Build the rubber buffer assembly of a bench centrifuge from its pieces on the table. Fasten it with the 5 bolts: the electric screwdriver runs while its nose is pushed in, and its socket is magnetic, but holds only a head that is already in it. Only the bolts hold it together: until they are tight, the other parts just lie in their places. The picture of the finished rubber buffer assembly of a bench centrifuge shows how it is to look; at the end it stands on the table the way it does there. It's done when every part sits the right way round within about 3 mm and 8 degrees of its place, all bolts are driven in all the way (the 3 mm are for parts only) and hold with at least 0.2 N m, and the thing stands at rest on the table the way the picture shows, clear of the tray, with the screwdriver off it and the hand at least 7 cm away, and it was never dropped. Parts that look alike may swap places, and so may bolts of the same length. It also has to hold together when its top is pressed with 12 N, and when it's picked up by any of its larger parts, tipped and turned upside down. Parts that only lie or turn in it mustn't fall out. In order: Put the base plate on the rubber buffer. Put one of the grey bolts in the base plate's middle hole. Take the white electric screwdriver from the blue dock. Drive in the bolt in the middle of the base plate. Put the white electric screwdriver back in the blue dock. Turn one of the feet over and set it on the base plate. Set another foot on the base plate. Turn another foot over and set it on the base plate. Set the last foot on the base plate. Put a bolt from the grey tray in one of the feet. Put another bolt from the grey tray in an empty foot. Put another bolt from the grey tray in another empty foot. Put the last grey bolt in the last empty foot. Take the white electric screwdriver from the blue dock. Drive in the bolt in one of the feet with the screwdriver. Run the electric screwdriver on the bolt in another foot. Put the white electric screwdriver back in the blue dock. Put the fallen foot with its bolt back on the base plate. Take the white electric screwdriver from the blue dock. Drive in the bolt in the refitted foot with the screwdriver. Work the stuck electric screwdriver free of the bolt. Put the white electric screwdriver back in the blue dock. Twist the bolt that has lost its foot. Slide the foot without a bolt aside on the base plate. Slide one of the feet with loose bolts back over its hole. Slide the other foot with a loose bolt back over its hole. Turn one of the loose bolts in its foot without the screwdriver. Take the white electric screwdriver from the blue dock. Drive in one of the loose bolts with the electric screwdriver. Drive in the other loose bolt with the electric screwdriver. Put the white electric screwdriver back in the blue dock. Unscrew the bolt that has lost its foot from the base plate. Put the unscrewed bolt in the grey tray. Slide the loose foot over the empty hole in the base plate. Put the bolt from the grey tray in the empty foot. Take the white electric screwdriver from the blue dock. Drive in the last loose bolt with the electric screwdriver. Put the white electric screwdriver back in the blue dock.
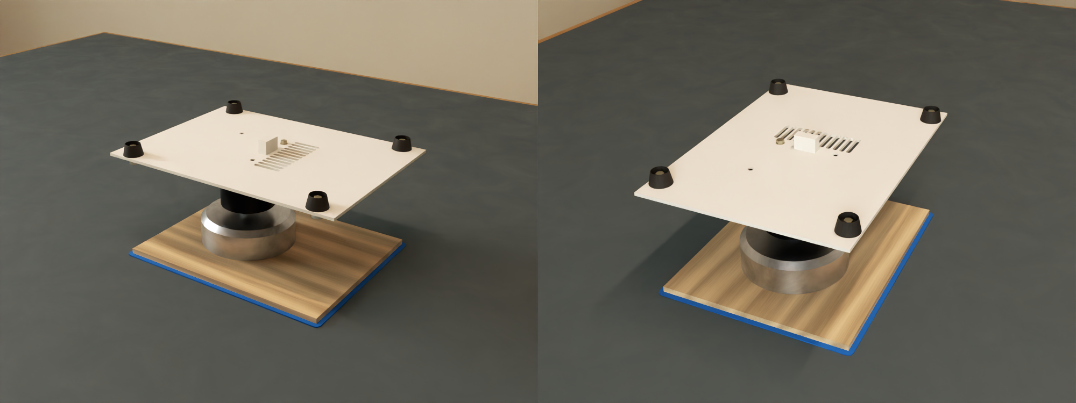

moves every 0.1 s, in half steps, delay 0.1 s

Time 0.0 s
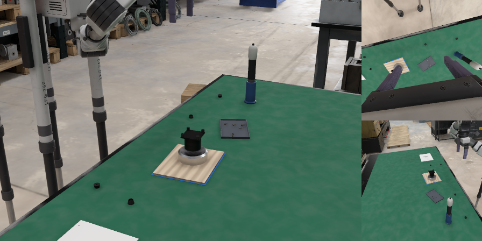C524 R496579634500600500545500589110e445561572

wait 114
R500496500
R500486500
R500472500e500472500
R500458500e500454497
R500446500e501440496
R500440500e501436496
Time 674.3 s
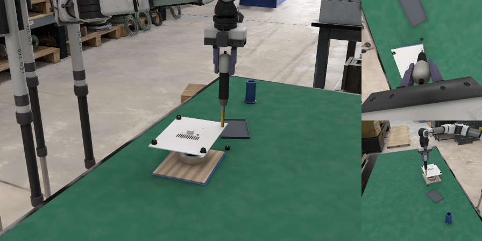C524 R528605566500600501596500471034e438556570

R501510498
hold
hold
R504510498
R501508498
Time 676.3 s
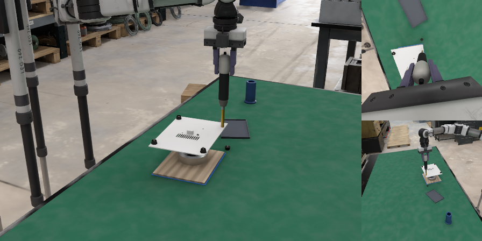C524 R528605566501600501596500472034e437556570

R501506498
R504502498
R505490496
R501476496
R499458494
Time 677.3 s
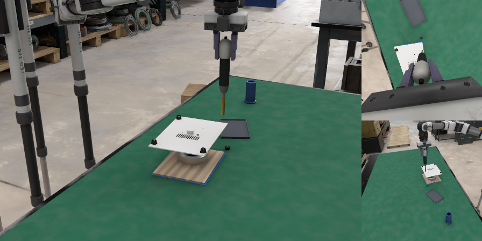C524 R528592564500600501596500471034e439550572

hold
hold
hold
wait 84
R502496507
R506494519
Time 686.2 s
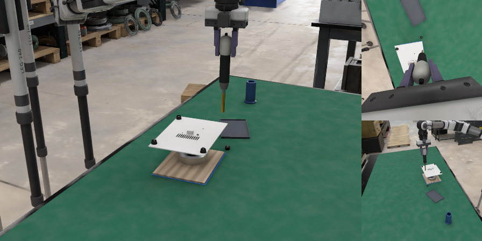C524 R528591564500600500596500471034e439549572

R512492537
R516490555
R523490575501500498500
R529490595
R534492611503500500500
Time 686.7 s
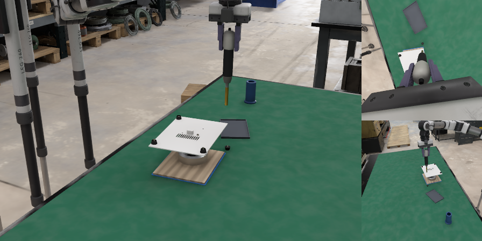C524 R533589579500600501596500471034e443548575

R538494616503500500500
R541496619
R540498620503500500500
R540500620503500500500
R538502616504500498500
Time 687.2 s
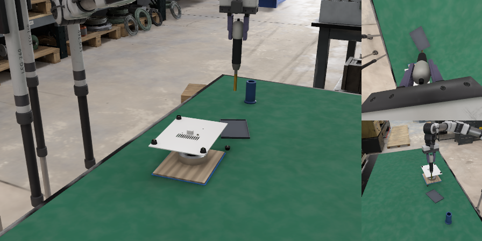C524 R542589609500600503596501471034e456547584

R537502613
R534506614
R533508615501500498500
R533510615
R537512613503500500500
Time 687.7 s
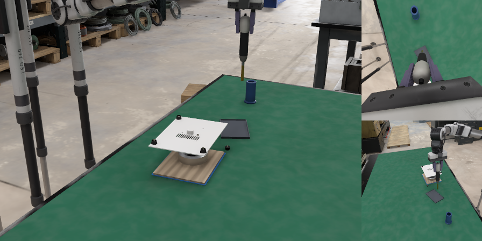C524 R551591638501600504596500471034e469548598

R543516613504500498500
R543520613
R538520612
R533522605503498500500
R530524586
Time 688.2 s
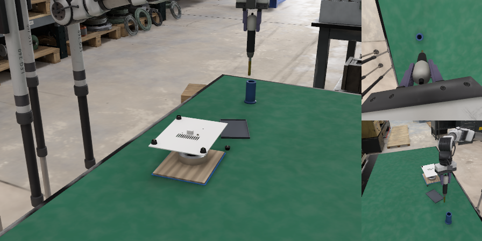C524 R561596666502600507596500471034e482551618

R524524561501500498500
R516518542
R506510525
R502504511
hold
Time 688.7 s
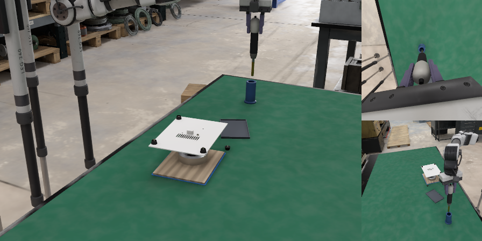C524 R564601676502600507596500471034e485554627

hold
hold
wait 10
R499506502
R499518502
R499542502
